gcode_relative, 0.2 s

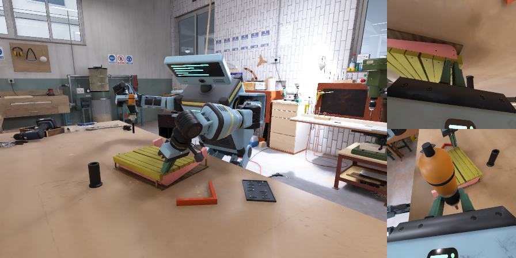R 507 -236 986, 25 78 -57, 95 -30 1, 35. L 702 188 836, 0 -51 -86, 100 -5 3, 6. Base. Camera 1240 719 1153, -78 -59 -22, -60 80 0

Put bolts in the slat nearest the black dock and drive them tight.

T1 G91 G1 X0.0 Y0.0 Z0.0 A0.0 B0.0 C0.0 S0.0
T2 G91 G1 X0.0 Y0.0 Z0.0 A0.0 B0.0 C0.0 S0.0
